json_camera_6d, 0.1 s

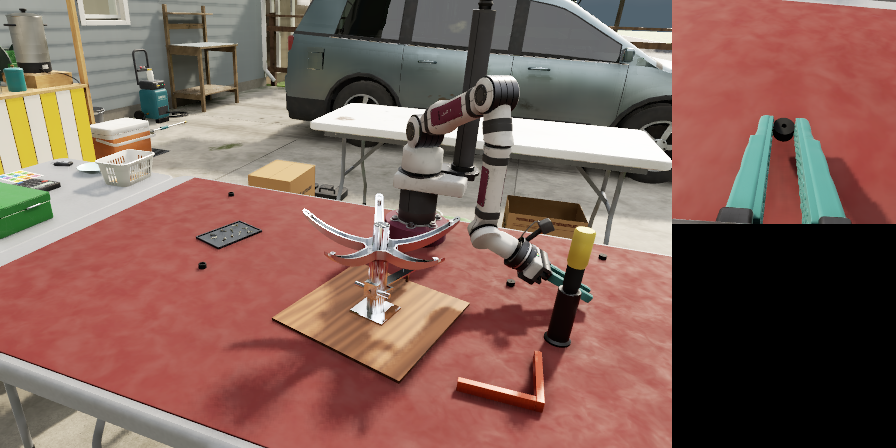R 521 144 1008, 86 51 -2, -28 42 -86, 18. Camera 557, 3 -92 -40
{"arm": {"position": [0.521, 0.144, 1.008], "rotation": [0.436, -0.747, -0.502, -0.275, 0.420, -0.865], "gripper": 0.018}}

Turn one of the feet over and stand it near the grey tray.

{"arm": {"position": [0.514, 0.115, 1.022], "rotation": [0.439, -0.665, -0.604, -0.298, 0.526, -0.796], "gripper": 0.012}}
